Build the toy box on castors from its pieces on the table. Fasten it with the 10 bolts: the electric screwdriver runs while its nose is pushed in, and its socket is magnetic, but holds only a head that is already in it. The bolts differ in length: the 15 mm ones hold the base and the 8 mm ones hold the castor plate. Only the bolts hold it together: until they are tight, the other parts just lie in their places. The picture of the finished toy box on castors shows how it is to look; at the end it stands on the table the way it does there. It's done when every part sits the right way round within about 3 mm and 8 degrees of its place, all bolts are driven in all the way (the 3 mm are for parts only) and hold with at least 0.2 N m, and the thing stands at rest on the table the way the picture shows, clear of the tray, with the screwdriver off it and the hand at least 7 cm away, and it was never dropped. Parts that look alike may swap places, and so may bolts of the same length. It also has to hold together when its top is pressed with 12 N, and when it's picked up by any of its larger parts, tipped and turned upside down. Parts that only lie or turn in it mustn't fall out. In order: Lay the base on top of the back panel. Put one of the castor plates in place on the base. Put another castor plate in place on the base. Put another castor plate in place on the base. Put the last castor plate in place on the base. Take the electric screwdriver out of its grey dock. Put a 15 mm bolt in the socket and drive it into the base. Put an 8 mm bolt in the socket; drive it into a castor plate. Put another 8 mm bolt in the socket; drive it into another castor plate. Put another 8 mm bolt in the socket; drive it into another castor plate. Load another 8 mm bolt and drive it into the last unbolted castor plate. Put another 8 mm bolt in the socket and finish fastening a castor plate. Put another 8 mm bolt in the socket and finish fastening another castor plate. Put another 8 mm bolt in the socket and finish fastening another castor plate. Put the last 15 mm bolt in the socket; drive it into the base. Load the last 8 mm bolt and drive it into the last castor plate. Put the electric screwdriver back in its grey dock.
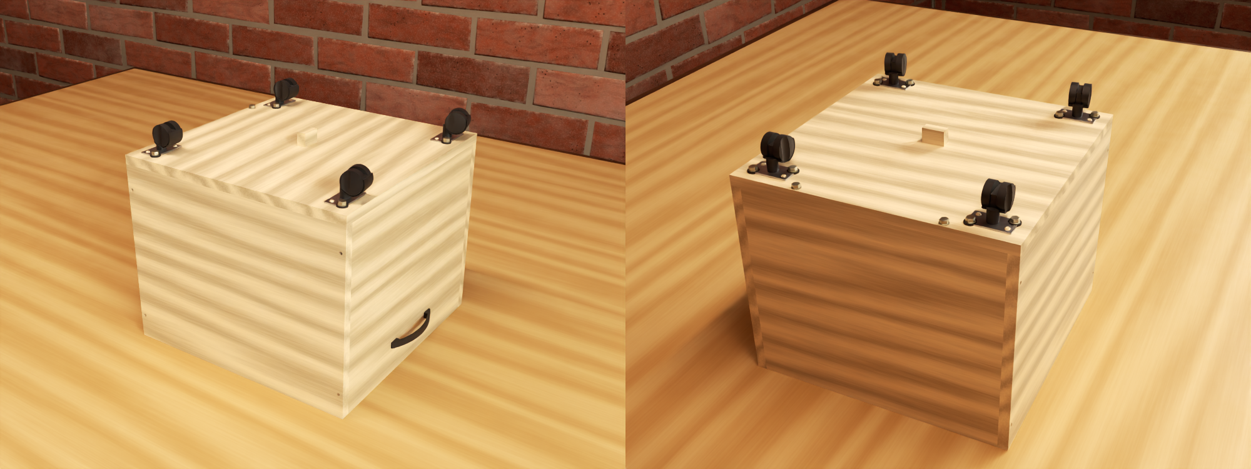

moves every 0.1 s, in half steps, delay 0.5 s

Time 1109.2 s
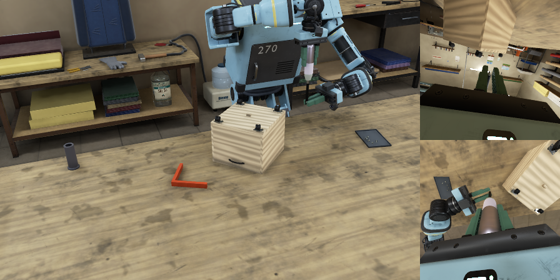C528 R588623628500600500405500468032e512581640 L587662627410516460541501409011e671667717

R439484519 L565540507445514444500
R419494525e422494506 L572542503437520436500
R412498531 L578544500434528432500e542470505
R409498532 L580548499438534429500
R409490532 L581540495440538431500
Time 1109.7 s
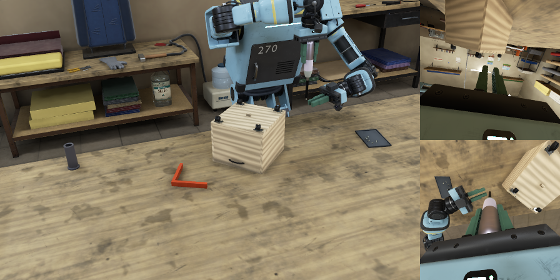C528 R585619629500600500405500468032e509579641 L595665629411521460539488409011e676666721

R405502532 L580552499445544432500
R405498532 L582542499447550432500
R407498534 L584540503449552433500
R407502534 L585542505455556434500
R407502532 L583544505459562433500
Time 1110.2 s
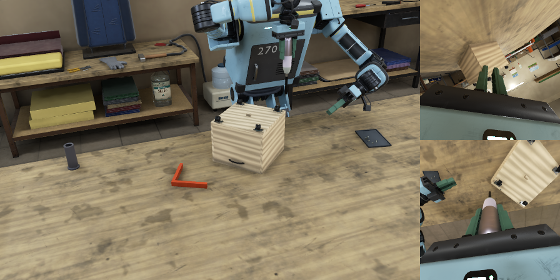C528 R563617636501600499405500468032e485579644 L615676629423549459491428431011e686658723

R425516524 L582544503464566436500
R454534514 L580544503468570437500
R480540504 L580542503473572438500
R494532501 L578542504477572441500e510474490
R500522500 L564540503486558454500
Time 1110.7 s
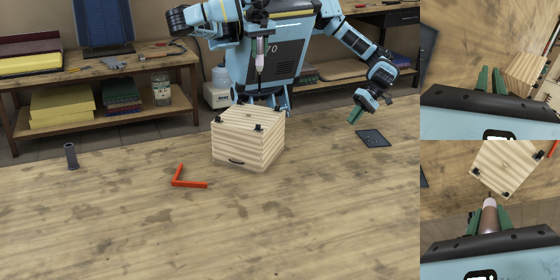C528 R538618645500600499405500468032e461585654 L638688630443573463424436489011e692651724

R500514500 L544538503491542467500
R500508500 L521534504496524482500
R500504500 L509524502499508494500
R500502500 L502514502
L500508502
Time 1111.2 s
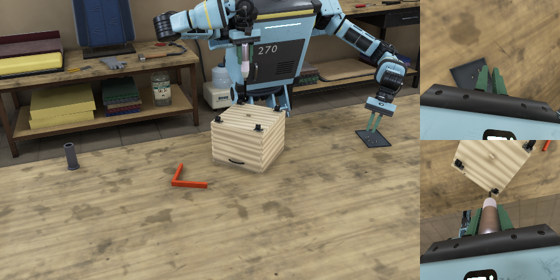C528 R529626648500600500405500468032e454590657 L659700631468590470418489556011e695645722

R500500500 L498504500500500500500
R502500502
hold
L500500500
hold
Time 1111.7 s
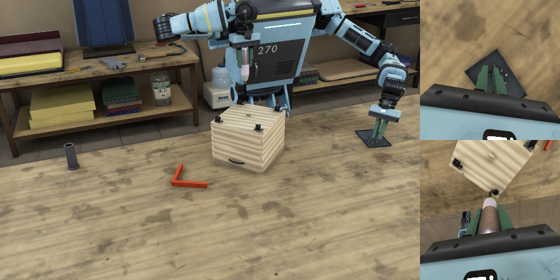C528 R529629648500600500405500468032e454591657 L663707631474593472426500568011e694646721

hold
hold
hold
hold
hold
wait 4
